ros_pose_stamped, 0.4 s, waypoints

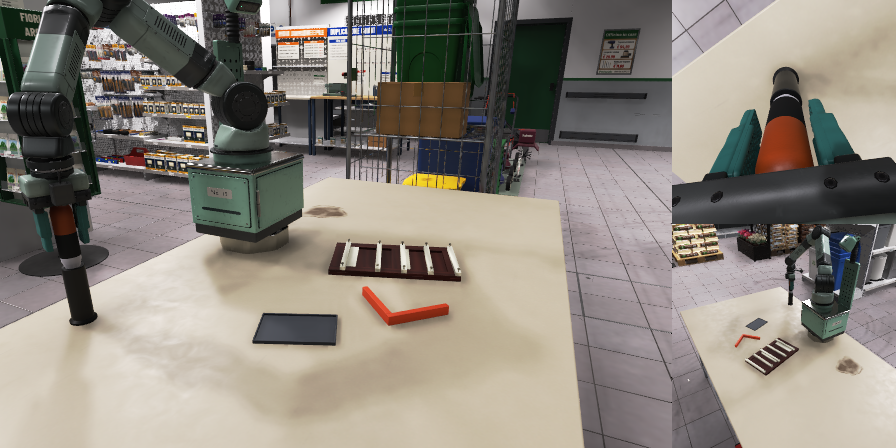R -60 -498 166, -5 2 -100, 35 94 0, 48. Camera 700 -980 450, -39 86 -32, 91 41 0
pose: {position: {x: -0.0601, y: -0.4984, z: 0.1657}, orientation: {x: -0.176, y: -0.984, z: -0.005, w: 0.024}}
gripper: {position: 0.0485}

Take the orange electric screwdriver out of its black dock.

pose: {position: {x: -0.0601, y: -0.4983, z: 0.1656}, orientation: {x: -0.175, y: -0.984, z: -0.005, w: 0.025}}
gripper: {position: 0.0014}
